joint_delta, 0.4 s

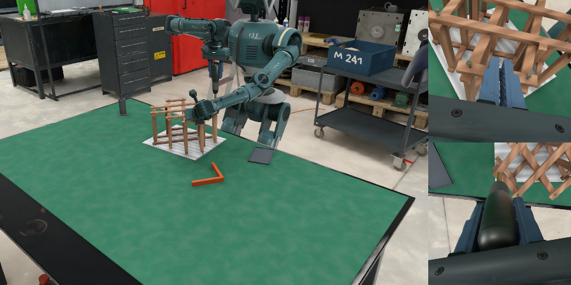R joints 106 6 -87 89 107 -95 66, 392 56 347, 0 0 -100, 33 -94 0, 34. L joints 68 8 -51 26 105 -104 74, 538 53 186, -47 -72 -52, -84 55 -1, 4. Torso joints 421. Base. Camera 1646 1099 821, -69 -58 -44, -64 76 1

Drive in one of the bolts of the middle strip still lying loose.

R496499497500496503500466 L499497496493494503496503 B500500500
